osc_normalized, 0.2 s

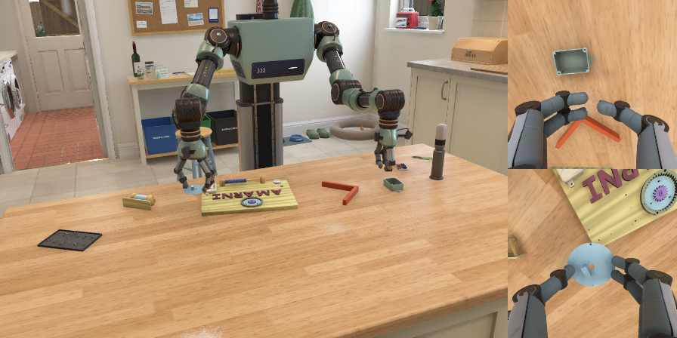R 566 -459 108, -1 1 -100, 63 78 0, 53, tips 0 -35 145, 12 35 147, -12 35 146. L 642 171 86, -1 0 -100, 96 -28 -1, 11, tips 0 15 130, 12 -14 131, -12 -14 130. Base. Camera 1842 -697 617, -89 30 -34, 33 94 -4

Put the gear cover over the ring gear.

[0.000, -0.003, -0.002, 0.000, 0.000, 0.000, 0.40, 0.000, 0.000, 0.000, 0.000, 0.000, 0.000, 0.000, 0.000, 0.000, 0.000, -0.003, 0.000, 0.000, 0.000, 0.000, 0.82, 0.000, 0.000, 0.000, 0.000, 0.000, 0.000, 0.000, 0.000, 0.000, 0.000, 0.331, 0.000]
